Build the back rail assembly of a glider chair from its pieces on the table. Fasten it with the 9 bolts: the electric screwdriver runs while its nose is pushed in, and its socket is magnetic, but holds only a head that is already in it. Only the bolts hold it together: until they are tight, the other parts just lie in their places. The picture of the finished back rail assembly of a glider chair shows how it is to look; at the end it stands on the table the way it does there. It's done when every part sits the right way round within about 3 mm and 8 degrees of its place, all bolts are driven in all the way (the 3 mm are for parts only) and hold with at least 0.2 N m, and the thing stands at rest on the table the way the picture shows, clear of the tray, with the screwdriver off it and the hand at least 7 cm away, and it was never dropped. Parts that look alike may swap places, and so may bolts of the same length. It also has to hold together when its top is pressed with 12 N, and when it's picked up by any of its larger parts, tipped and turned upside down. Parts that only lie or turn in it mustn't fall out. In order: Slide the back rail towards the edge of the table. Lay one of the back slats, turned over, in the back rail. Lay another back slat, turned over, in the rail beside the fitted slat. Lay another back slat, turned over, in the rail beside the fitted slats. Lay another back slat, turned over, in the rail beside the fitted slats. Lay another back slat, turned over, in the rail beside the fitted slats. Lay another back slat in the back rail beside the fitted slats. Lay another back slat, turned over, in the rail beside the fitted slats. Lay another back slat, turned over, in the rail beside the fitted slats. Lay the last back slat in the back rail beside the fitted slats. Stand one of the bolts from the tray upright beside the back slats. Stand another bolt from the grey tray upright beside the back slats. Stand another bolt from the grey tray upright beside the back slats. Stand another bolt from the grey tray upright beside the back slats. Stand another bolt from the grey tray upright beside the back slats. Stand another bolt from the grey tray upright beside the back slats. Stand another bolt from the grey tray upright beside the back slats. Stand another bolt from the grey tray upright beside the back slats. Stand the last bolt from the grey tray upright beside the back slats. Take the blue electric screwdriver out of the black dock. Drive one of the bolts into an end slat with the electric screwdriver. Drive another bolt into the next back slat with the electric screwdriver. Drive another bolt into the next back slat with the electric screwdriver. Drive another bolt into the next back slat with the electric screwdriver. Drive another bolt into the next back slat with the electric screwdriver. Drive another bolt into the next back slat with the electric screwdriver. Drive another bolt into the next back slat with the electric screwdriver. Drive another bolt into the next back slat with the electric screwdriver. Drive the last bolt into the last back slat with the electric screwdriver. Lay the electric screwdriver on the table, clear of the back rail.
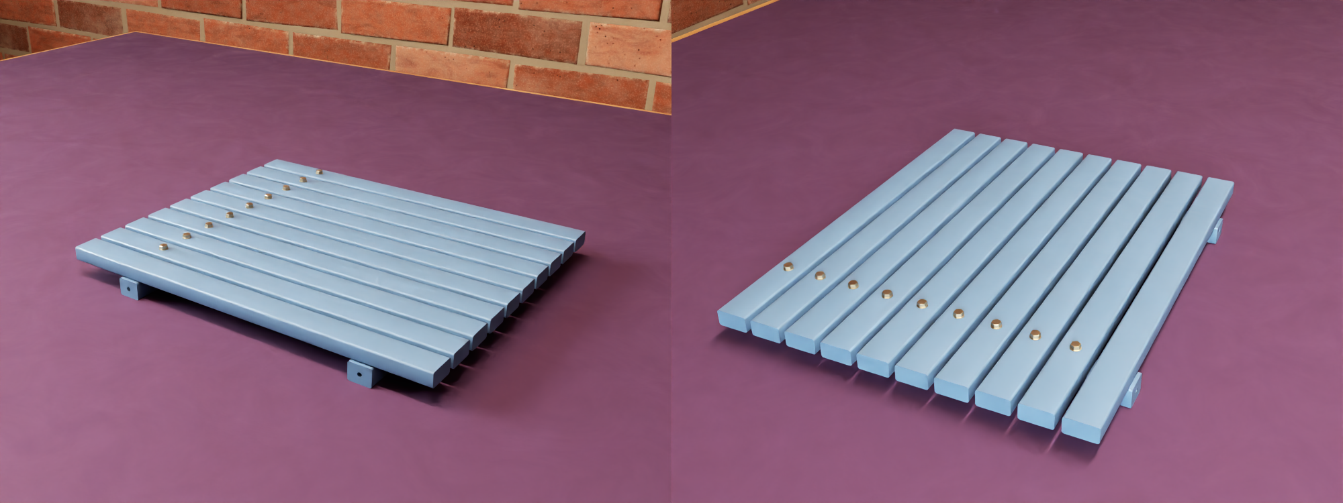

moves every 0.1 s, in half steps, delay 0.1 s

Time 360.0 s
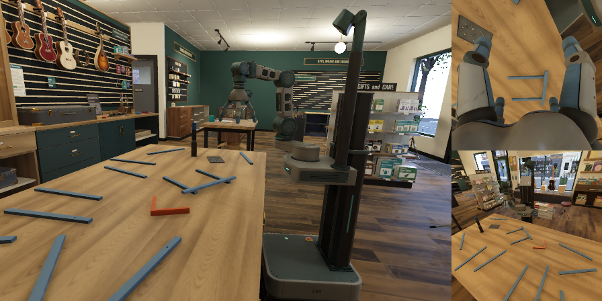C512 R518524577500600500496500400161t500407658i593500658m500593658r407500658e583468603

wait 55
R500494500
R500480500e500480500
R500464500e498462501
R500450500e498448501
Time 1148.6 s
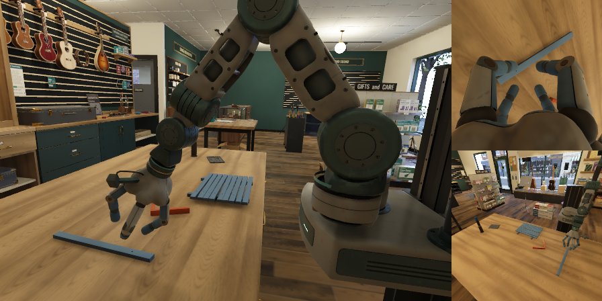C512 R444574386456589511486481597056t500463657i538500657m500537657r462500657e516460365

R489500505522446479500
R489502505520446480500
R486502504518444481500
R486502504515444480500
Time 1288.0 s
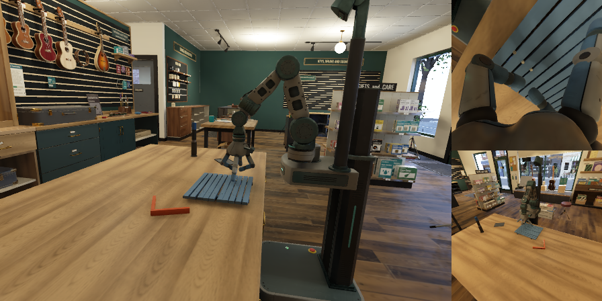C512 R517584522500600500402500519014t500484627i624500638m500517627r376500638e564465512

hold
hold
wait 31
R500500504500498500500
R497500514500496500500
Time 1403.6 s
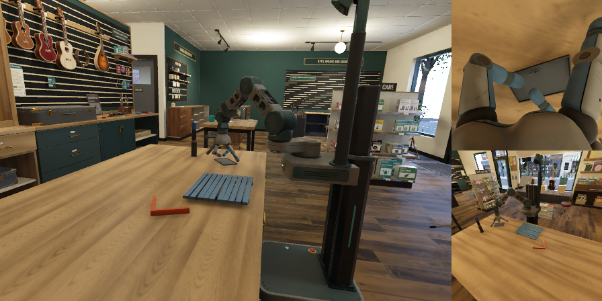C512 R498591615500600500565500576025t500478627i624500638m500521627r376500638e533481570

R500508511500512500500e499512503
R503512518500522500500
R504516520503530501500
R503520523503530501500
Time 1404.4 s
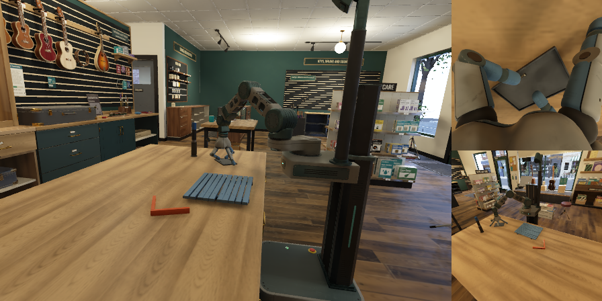C512 R499598621501600500584500555035t500473627i624500638m500527627r376500638e532487575

R500518500
R500514500
R500510500i501500499
R500510500i501500498
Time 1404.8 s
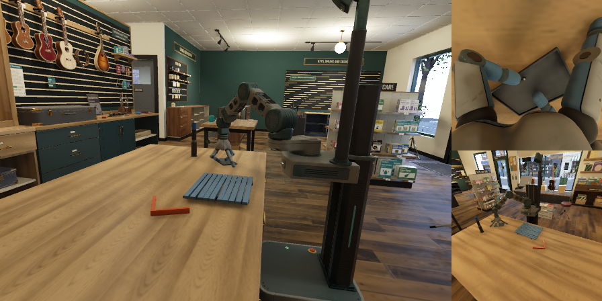C512 R499599621500600500584500555035t500473627i625500637m500527627r374500637e531488576

Rr502500502
hold
Rt500499501r503500503
Rr502500502
Ri499500501
Rt500511501i498500502m500488500r502500502
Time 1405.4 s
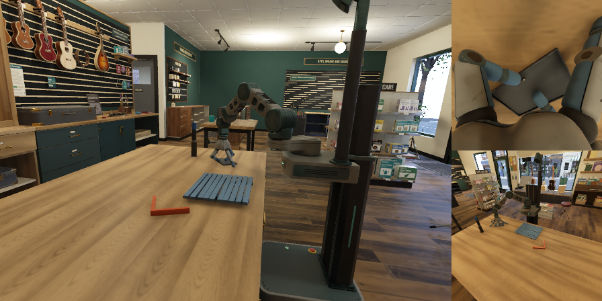C512 R499600621500600500584500555035t500473627i626500636m500527627r374500636e531488576

hold
Rt500511500m500489500
Rt500501498i497500503m500497498
Rt500503498i494500506m500496497r506500506
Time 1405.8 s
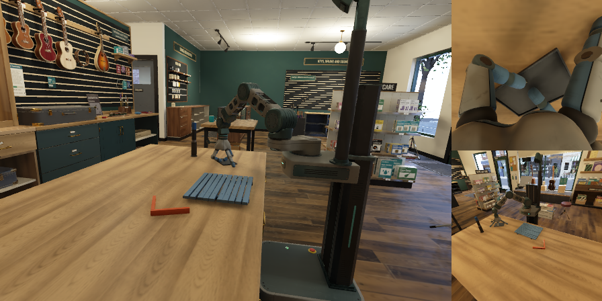C512 R499600621500600500584500555011t500485627i626500636m500515627r374500636e531488576

Ri493500507m500496497r507500507
Rt500503499
Ri493500507
Rt500501500r507500507
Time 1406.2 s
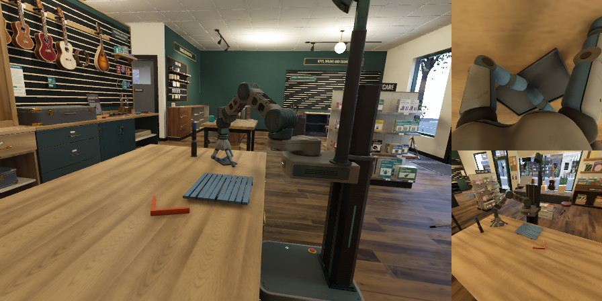C512 R499599621500600500584500555006t500487626i625500637m500512625r374500637e531488576

Rt500499502i499500501m500502503r502500501
hold
Rr502500502
hold
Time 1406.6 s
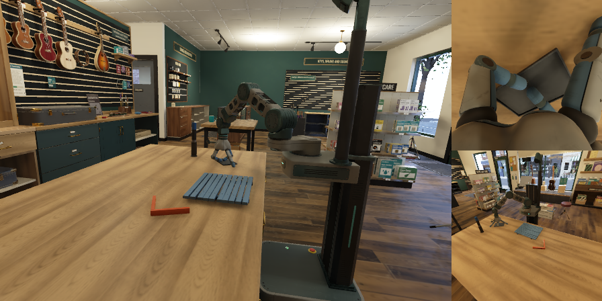C512 R499600621500600500584500555008t500486627i626500636m500513627r374500636e531488576

Rr503500503
hold
Rr504500503
Ri497500502
Rr504500504
Rr504500503
Rr504500504
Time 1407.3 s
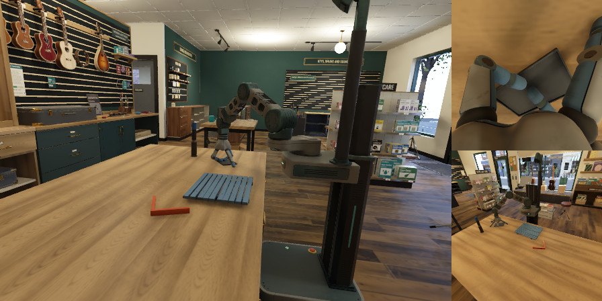C512 R499600621500600500584500555008t500486627i626500636m500514627r373500635e531489576

Ri497500503r506500505
Ri496500504r505500505
hold
Ri497500503r505500505
Ri496500504r507500506
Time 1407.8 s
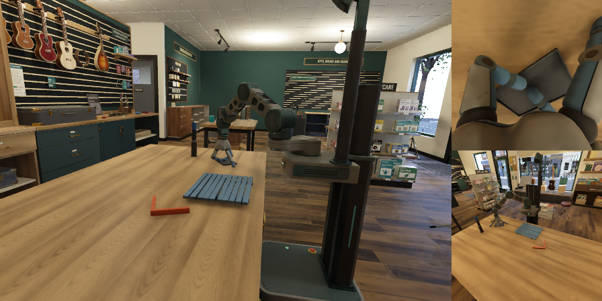C512 R499600621500600500584500555008t500486627i626500636m500514627r374500636e531489576

Ri495500504r507500507
Ri495500505
Ri494500505r508500507
Rt500499500m500501500r507500506
Rt500497500i493500506m500503500
R501504497i494500506r508500507
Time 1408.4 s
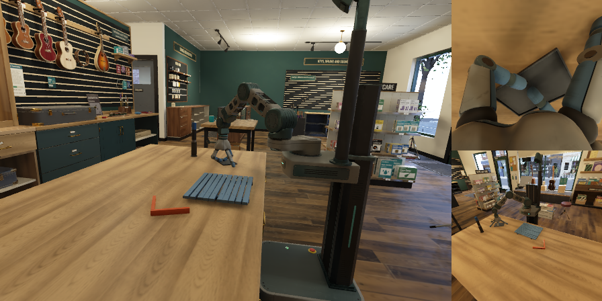C512 R499600621500600500584500555010t500485627i626500636m500514627r374500636e531489576

R502498499r509500508
R502490499i493500506
R500474500i494500505
R501458497i496500503
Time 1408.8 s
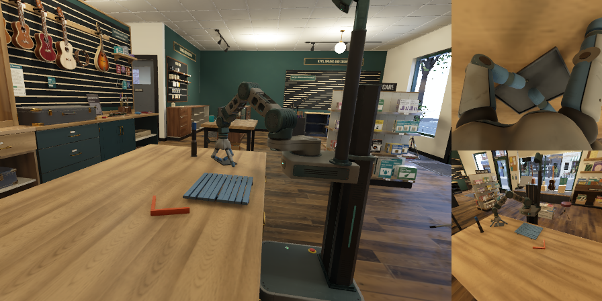C512 R499597621500600500583500555014t500484627i620500642m500516627r381500643e532487575

R501452493i503500498r498500498
R500458485i505500496r494500495
R498474481
R500492480
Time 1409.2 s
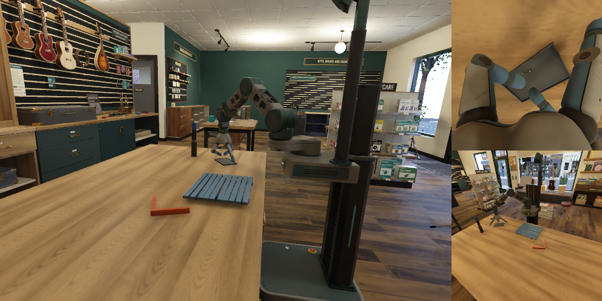C512 R499588618500600500583500555014t500484627i623500639m500516627r377500639e534481571

R500506485
R500514489
R498512494
R499506498
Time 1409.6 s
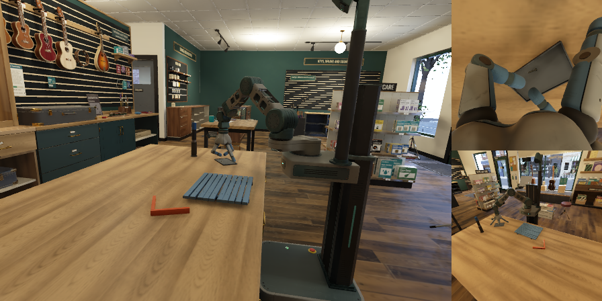C512 R499590616500600500584500555014t500484627i624500638m500516627r376500638e534482570

hold
hold
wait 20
R499504503500506500500
R497508503500514500500
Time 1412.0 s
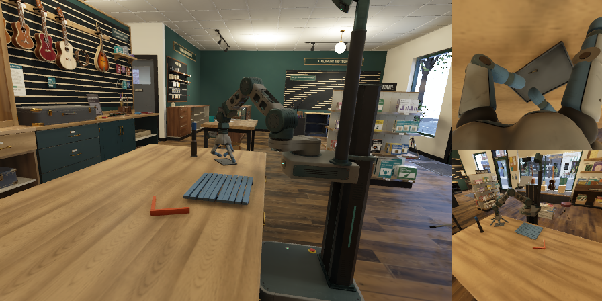C512 R499591616500600500584500554014t500484627i624500638m500516627r376500638e534482570

R497512508500524500500
R498514510500530500500
R498518510500530500500
R497520508500526500500
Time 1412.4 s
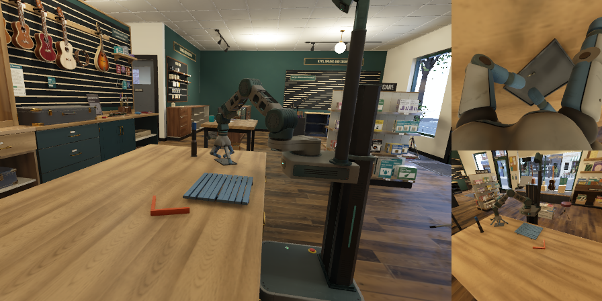C512 R498594617500600500593500536014t500484627i624500638m500516627r376500638e532484572

R498520505500516500500
R499522503
R500522500501502502500
R502522499
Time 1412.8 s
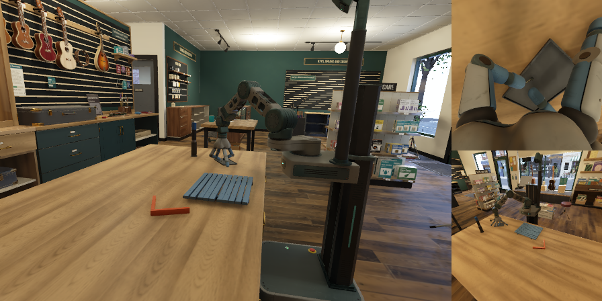C512 R498599618500600500596500529014t500484627i624500638m500516627r376500638e531487574

R502522499
R502524499
R501526497
R501526497
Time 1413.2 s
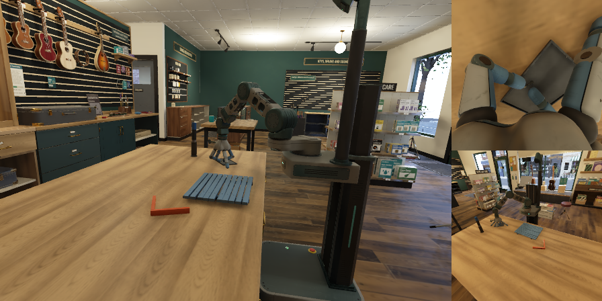C512 R498600619499600500596500528014t500484626i626500636m500516627r373500635e531488575

hold
Rt500499502r504500504
Ri497500503r505500505
Rt500499503r506500505
Ri496500503
Rt500502503m500497500
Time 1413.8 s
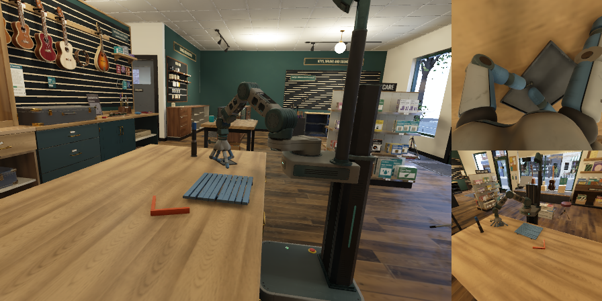C512 R498600619499600500596501529013t500485626i627500636m500516627r372500634e531488575

R502522495t500504502i497500503m500495500r504500504
R502520495t500504502i497500503m500495500
R502518495t500504501m500495500
Rt500504501m500495500r504500504
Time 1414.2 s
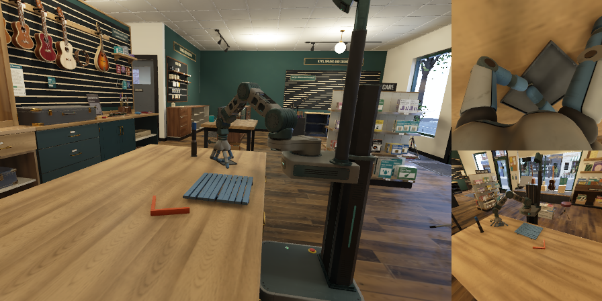C512 R498600619499600500596501529002t500490627i627500635m500511627r372500634e531488575

Rt500504501m500495500
Rt500501500m500499499
Rt500502498i495500505m500497497r506500506
Rt500502498i493500506m500495496r507500507
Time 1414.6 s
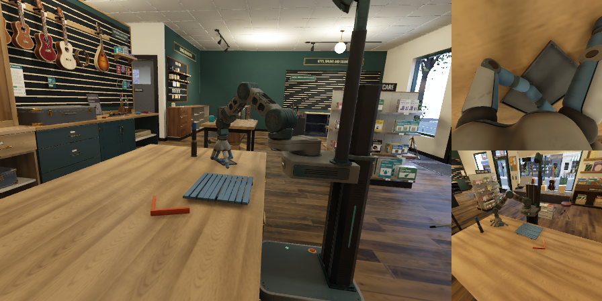C512 R498600619500600500596500529000t500493627i628500634m500509628r372500634e531488575

hold
Rr506500506
Ri492500507r507500507
Ri492500507
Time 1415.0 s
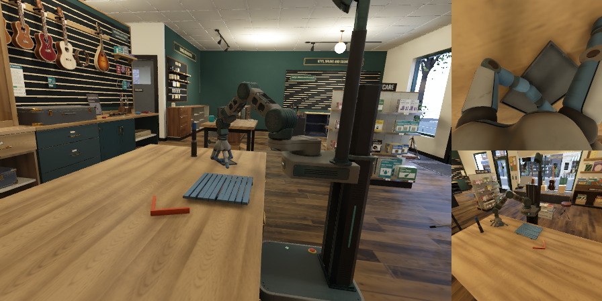C512 R498600619499600500596500529000t500493627i627500635m500508627r372500634e531488575

hold
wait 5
R504518494
hold
R504520494
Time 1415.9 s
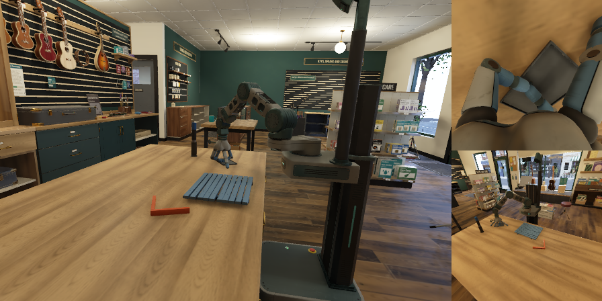C512 R498600619499600500596500529000t500493627i627500635m500508627r372500634e531488575

hold
hold
hold
hold
